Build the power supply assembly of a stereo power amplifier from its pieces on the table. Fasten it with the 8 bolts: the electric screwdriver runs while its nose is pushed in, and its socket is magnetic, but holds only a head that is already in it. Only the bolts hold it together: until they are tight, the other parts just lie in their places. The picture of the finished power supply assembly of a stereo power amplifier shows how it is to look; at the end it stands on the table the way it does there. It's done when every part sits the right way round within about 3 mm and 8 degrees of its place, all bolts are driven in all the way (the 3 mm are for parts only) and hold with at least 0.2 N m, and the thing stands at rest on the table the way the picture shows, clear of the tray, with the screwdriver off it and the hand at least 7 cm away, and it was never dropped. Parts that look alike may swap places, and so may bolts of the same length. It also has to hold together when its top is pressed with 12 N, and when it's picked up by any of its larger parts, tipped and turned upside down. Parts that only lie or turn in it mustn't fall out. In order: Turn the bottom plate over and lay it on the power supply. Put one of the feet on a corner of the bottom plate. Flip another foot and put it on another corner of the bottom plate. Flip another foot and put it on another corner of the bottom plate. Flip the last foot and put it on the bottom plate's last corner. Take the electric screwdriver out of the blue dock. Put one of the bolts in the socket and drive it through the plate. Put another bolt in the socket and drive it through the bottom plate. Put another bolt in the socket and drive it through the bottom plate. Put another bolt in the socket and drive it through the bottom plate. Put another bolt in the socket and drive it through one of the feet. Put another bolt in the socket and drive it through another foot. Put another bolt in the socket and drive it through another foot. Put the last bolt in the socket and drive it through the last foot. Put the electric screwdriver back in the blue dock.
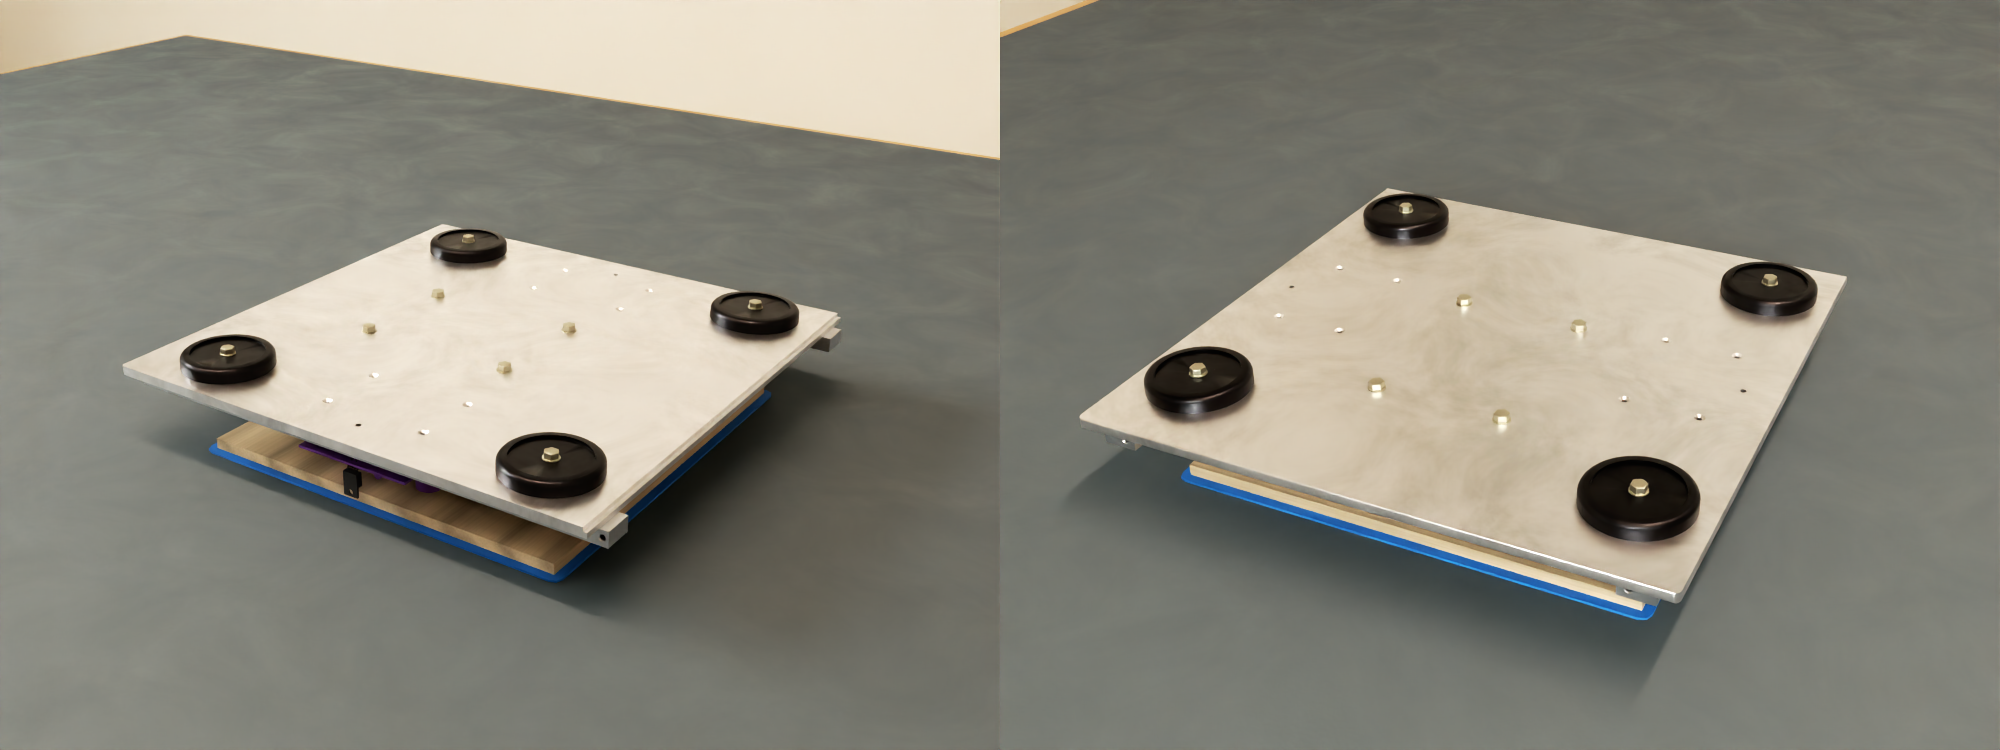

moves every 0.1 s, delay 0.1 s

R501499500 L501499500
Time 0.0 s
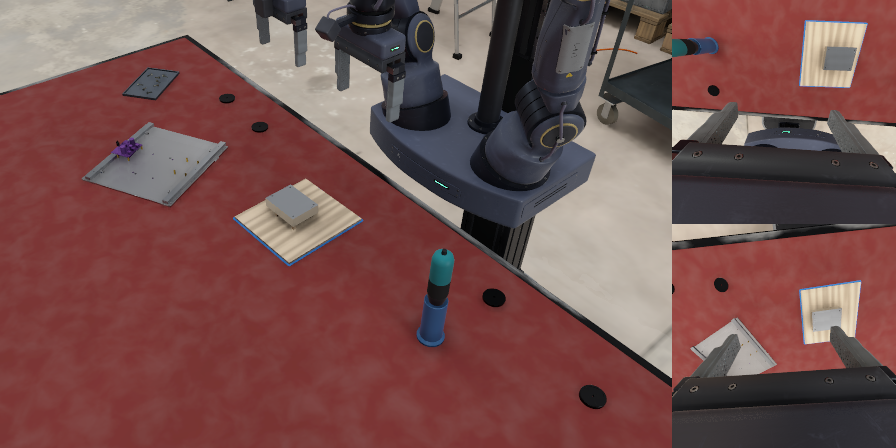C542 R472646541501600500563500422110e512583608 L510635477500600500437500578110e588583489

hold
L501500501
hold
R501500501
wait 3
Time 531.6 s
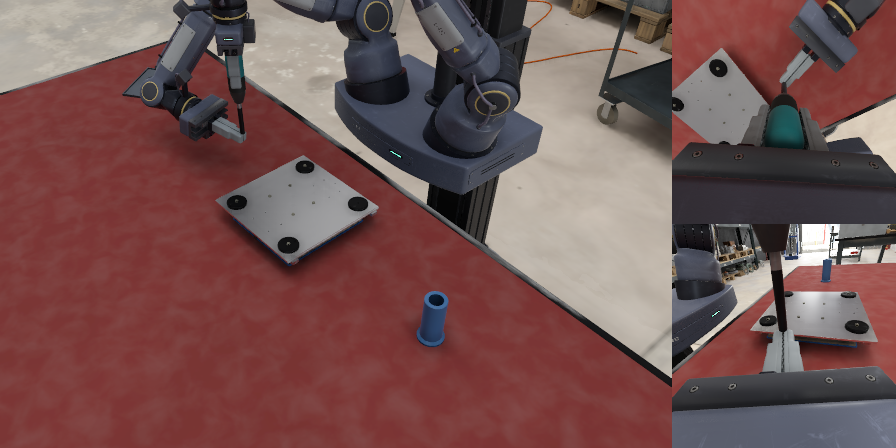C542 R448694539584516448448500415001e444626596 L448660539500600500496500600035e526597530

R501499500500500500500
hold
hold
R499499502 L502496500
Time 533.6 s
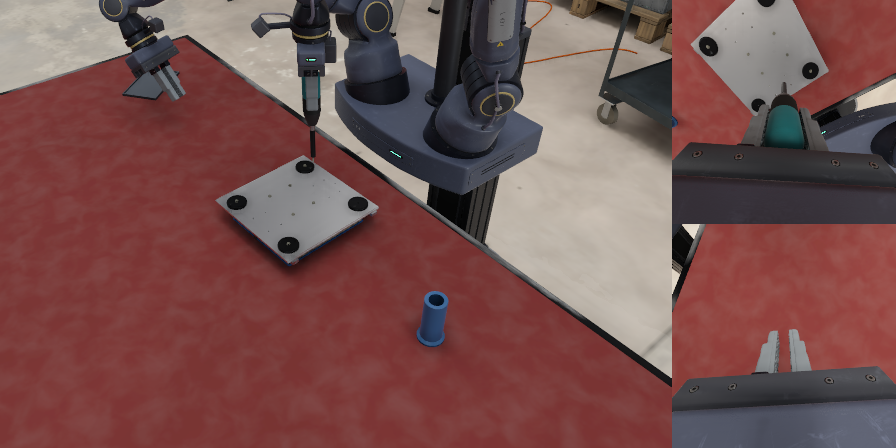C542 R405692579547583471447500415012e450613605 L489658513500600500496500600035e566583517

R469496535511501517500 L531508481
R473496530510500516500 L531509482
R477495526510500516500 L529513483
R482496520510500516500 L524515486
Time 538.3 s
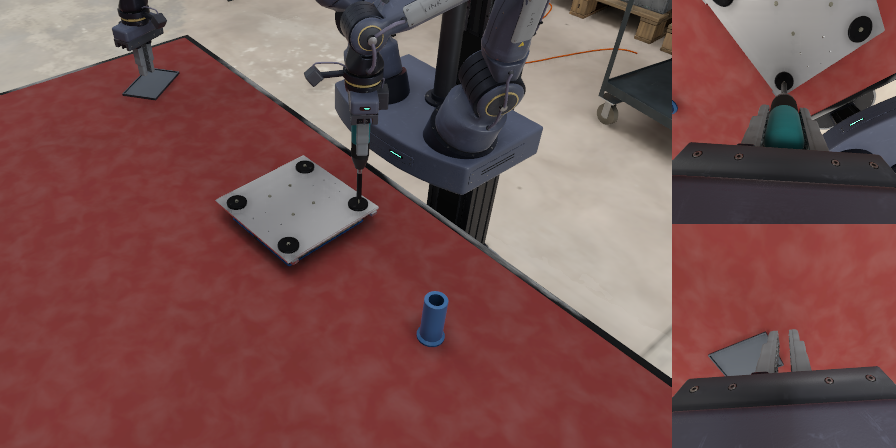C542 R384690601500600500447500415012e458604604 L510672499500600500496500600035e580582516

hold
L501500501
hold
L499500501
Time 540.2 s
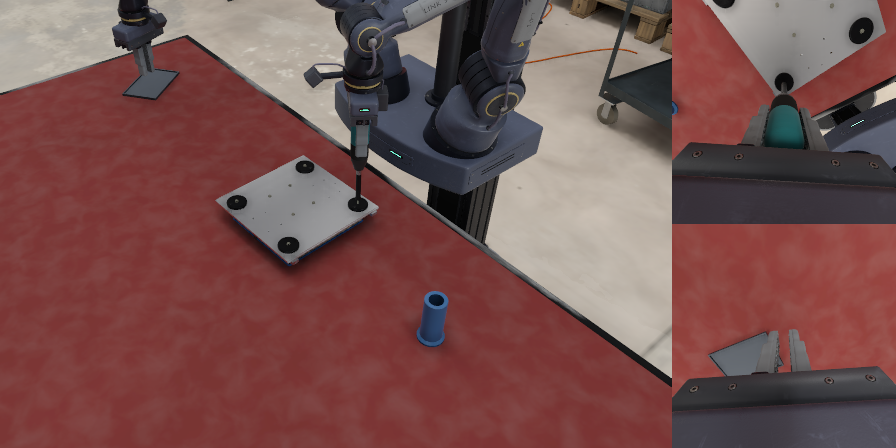C542 R384690601500600500447500415012e458604604 L509672499500600500496500600035e580583516

L502502501
L502501500
hold
L502500501
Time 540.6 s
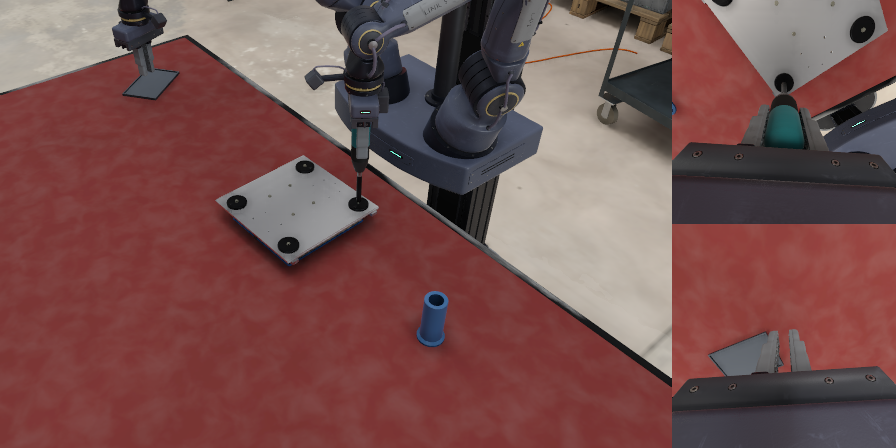C542 R384690602500600500447500415012e458604604 L510674499500600500496500600035e580583516

L501500501
L499501501
L499501500
L500500499
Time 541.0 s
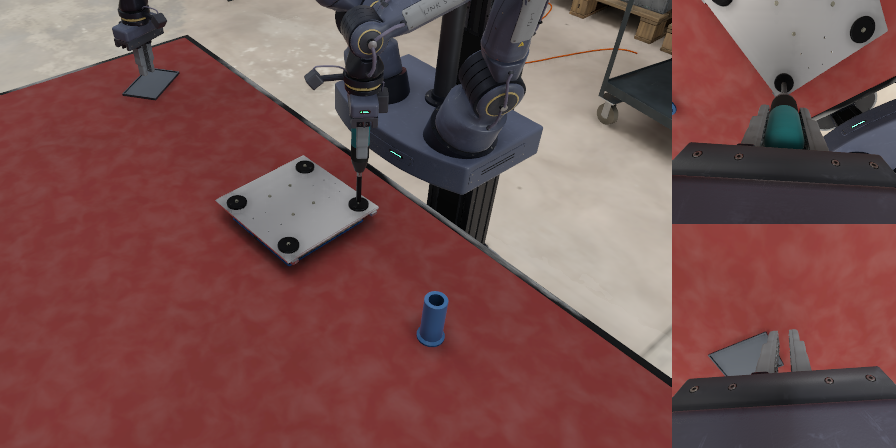C542 R384690602500600500447500415012e458604604 L510674499500600500495500600035e579583516

L502500499
L503501501
hold
L501501501
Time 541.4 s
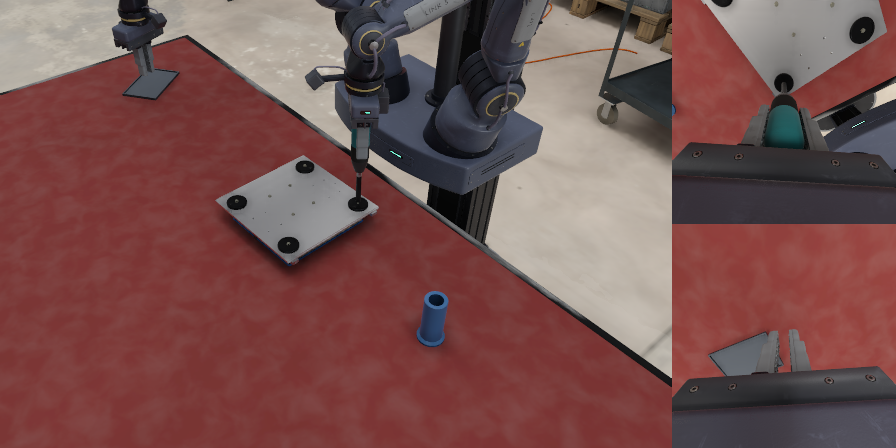C542 R384690602500600500447500415012e458604604 L510674499499600500495500600035e580583516

L500502500
L501503500
L501504500
hold
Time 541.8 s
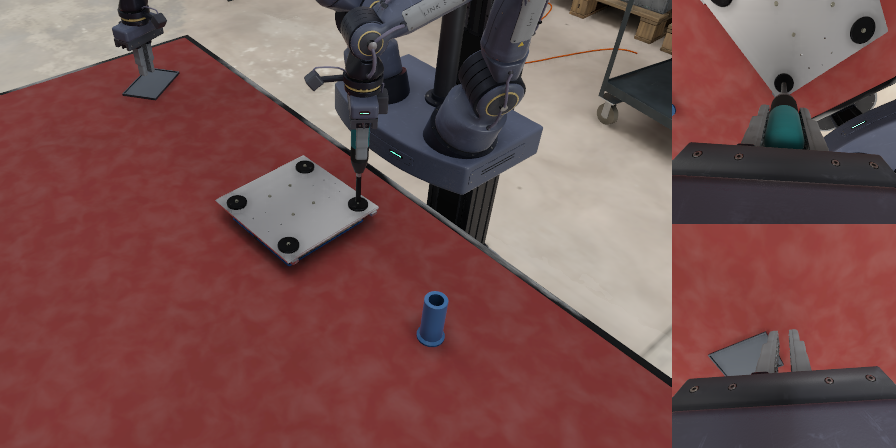C542 R384690602500600500447500415012e458604604 L510674499500600500496500600035e579583515

L502502499
hold
L502502500
hold
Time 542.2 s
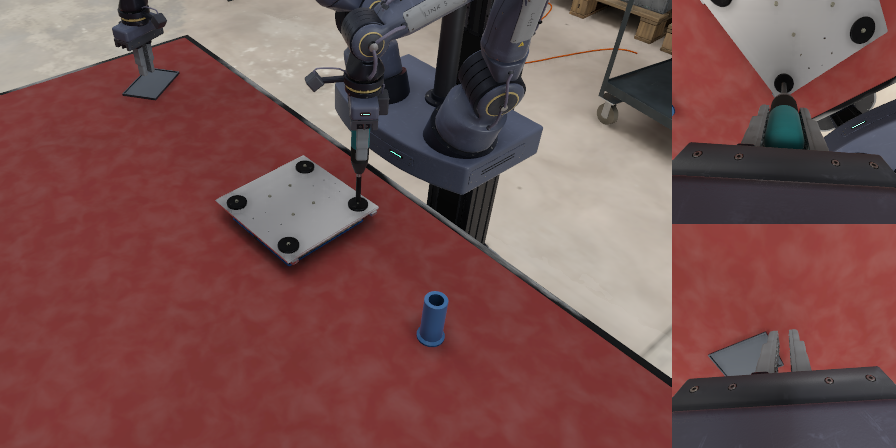C542 R384690602500600500447500415012e458604604 L510674499499600500496500600035e579583515

hold
hold
hold
hold
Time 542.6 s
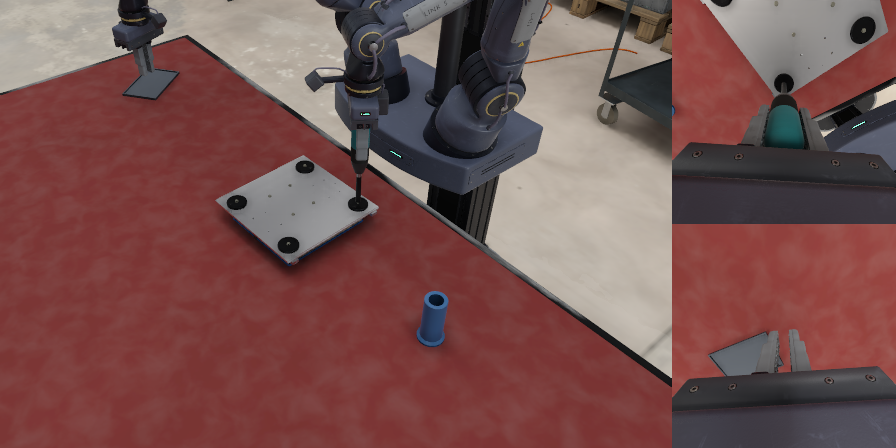C542 R384690602500600500447500415012e458604604 L510674499500600500495500600035e579583515

hold
hold
hold
hold
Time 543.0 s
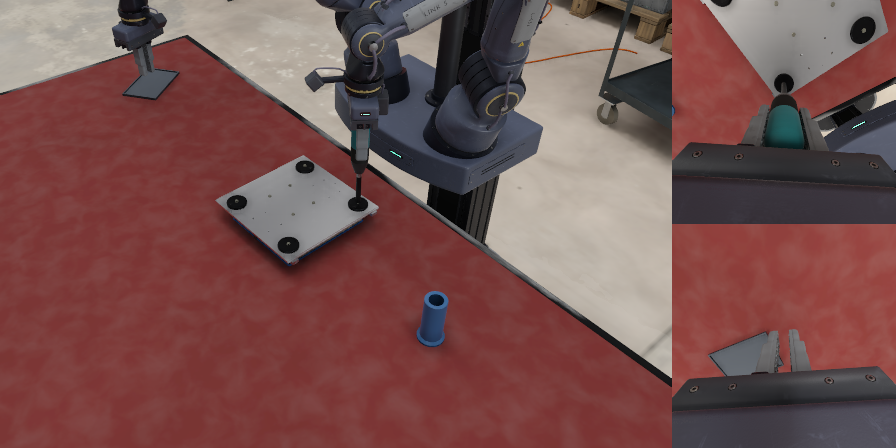C542 R384690602500600500447500415012e458604604 L510674499500600500495500600035e579583515

hold
hold
hold
L501503500
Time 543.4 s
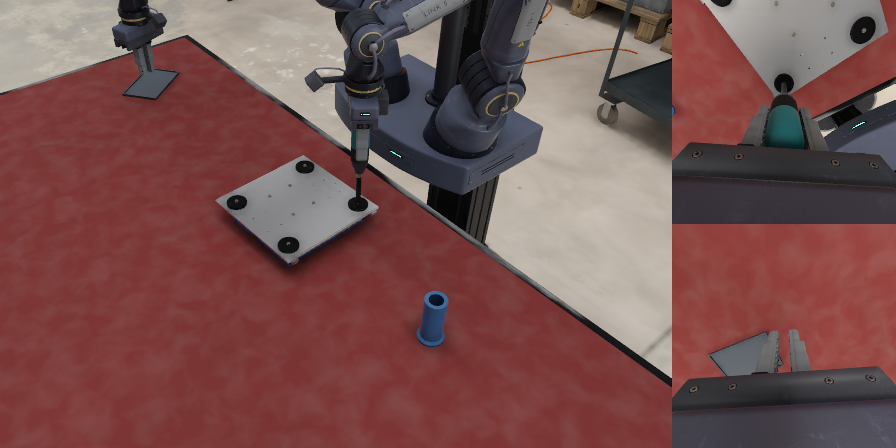C542 R384690602500600500447500415012e458604604 L510674499500600500495500600035e579583515

L502504500
L502504500
hold
L501503500
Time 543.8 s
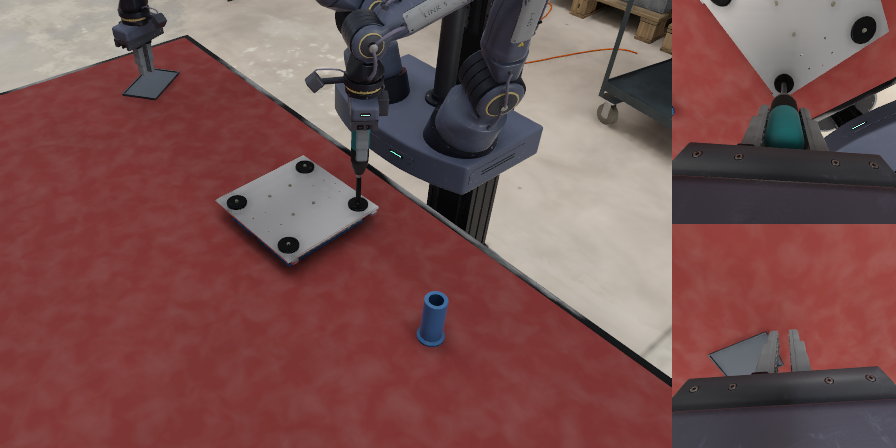C542 R384690602500600500447500415012e458604604 L510675499499600500495500600035e579583515

hold
hold
hold
hold
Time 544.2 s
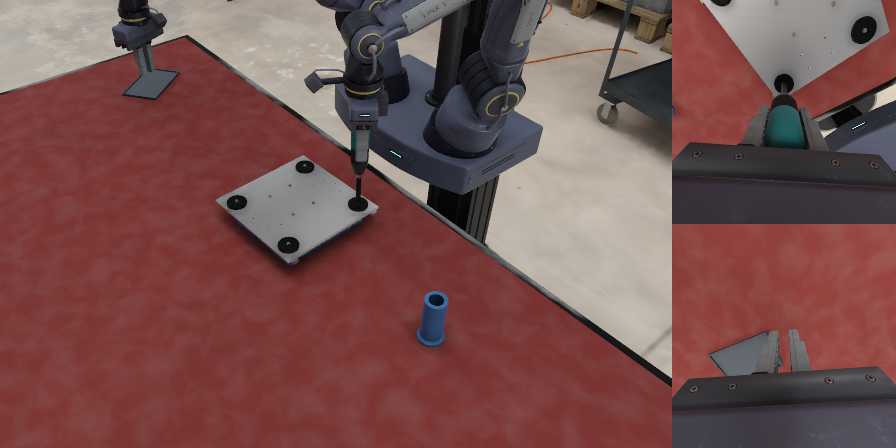C542 R384690602500600500447500415012e458604604 L510675499500600500495500600035e579583515

hold
hold
L502503500
hold
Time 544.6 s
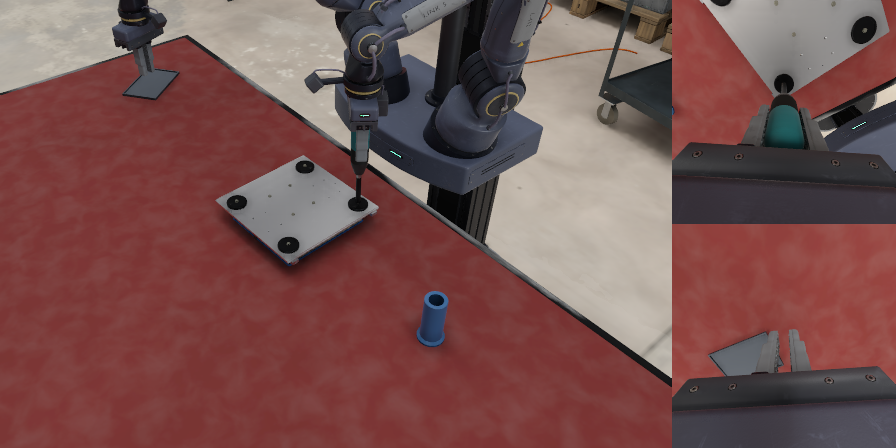C542 R384690602500600500447500415012e458604604 L510675499500600500495500600035e579583515

hold
hold
L501503500
hold
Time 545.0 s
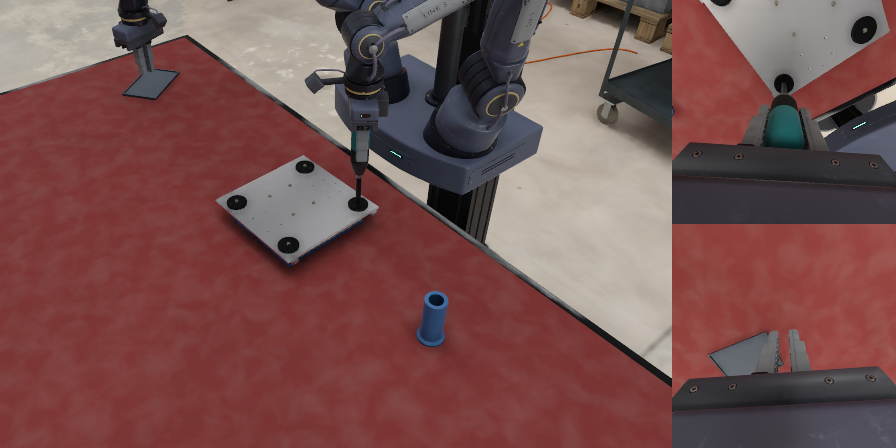C542 R384690602500600500447500415012e458604604 L510675499500600500495500600035e579583515

hold
hold
hold
L502503500
